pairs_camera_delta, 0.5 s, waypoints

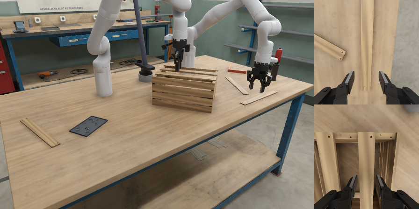R 116 -210 1226, -1 90 44, 31 -42 86, 43. L 544 -93 1231, 0 90 44, 58 36 -73, 56. Camera 534, 0 -90 -44

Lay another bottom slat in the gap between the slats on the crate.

R: position x=+0 y=+0 z=+0 | L: position x=-1 y=+23 z=+11 rotation rx=-0.1 ry=+0.9 rz=+0.4 grip=-8
